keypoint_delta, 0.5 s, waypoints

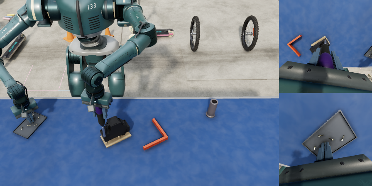R -566 1018 794, 0 100 0, -78 0 -62, 2. L -170 805 656, 1 100 -1, -96 1 27, 35. Base. Camera 1035, -1 72 69, 100 1 0

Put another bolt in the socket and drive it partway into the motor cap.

R498478498497499499504499505 L500481501534499490467500511
